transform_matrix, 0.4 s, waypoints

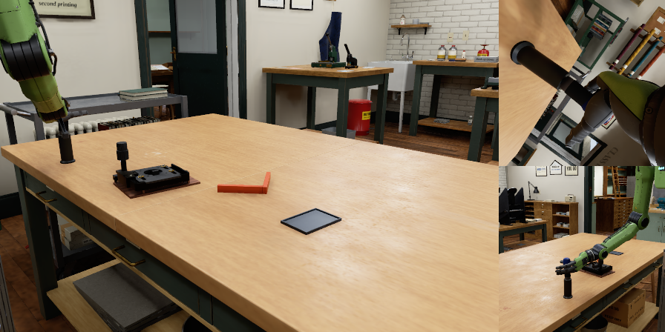R 494 -284 153, 79 -60 -13, 59 80 -16, 96, tips 15 -12 123, 21 101 126, 4 107 125, -12 107 122. Base. Camera -1014 -341 389, 89 -35 -29, -36 -93 -1
matrix: -0.198 0.585 0.786 0.494 -0.046 0.796 -0.604 -0.284 -0.979 -0.156 -0.130 0.153; gripper: 0.096; thumb: 0.015 -0.012 0.123; index: 0.021 0.101 0.126; middle: 0.004 0.107 0.125; ring: -0.012 0.107 0.122
base: 0.000 0.000 0.000

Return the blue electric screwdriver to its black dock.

matrix: -0.197 0.571 0.797 0.452 -0.050 0.806 -0.589 -0.252 -0.979 -0.156 -0.130 0.163; index: 0.021 0.105 0.124
base: 0.000 0.000 0.001
